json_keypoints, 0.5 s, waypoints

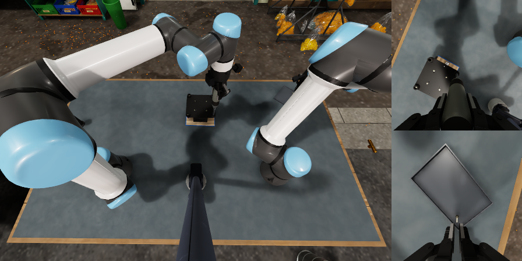R 583 -665 50, 0 0 -100, 99 15 0, 8. L 337 -88 308, 0 -2 -100, -88 -47 1, 36. Camera -99 1 842, 43 0 -90, 1 -100 0
{"right": {"points": [583.6, -664.9, 169.9, 569.3, -666.8, 49.9, 597.0, -662.7, 49.8]}, "left": {"points": [336.8, -85.6, 427.7, 312.6, -101.4, 308.0, 361.8, -75.5, 307.5]}}

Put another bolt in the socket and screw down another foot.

{"right": {"points": [583.8, -664.8, 169.9, 569.0, -666.7, 49.9, 597.7, -662.5, 49.8]}, "left": {"points": [336.2, -85.6, 422.9, 316.5, -99.4, 303.0, 357.7, -77.7, 302.8]}}
